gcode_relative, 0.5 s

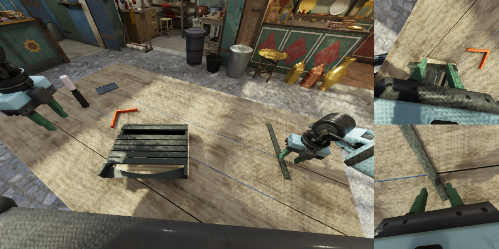R 462 -410 55, 0 0 -100, -33 -95 0, 46. L 433 439 257, 0 0 -100, 100 6 0, 46. Base. Head 4 49. Camera 192 6 547, 66 5 -75, 7 -100 0

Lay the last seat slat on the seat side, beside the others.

T1 G91 G1 X46.7 Y-4.5 Z1.6 A0.0 B0.1 C-43.5 S45.7
